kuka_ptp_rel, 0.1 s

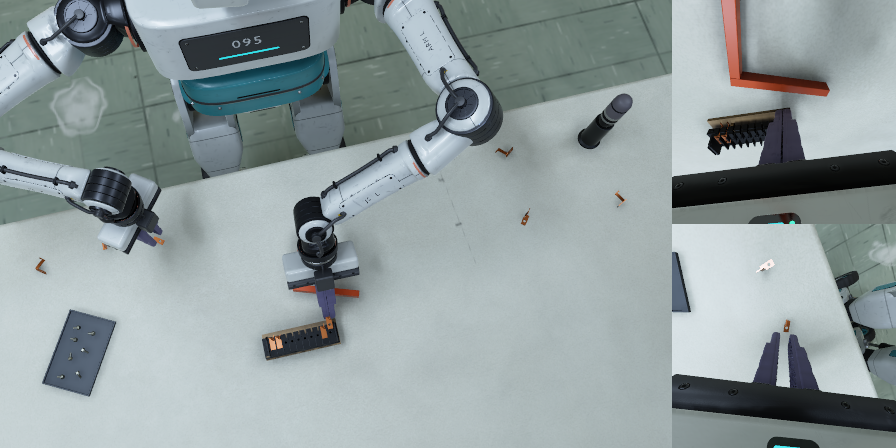R joints 70 68 -77 133 81 -91 9, 326 -261 69, 0 0 -100, -82 58 0, 14. L joints 99 15 -119 97 66 -60 -87, 541 42 37, 45 -1 -89, 1 100 -1, 0. Torso joints 303. Base. Camera 727 7 1278, -27 7 -96, 22 97 1

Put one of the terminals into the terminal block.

L: PTP_REL {A1 -0.17, A2 -0.19, A3 -0.01, A4 -0.35, A5 -0.02, A6 0.09, A7 -0.09}
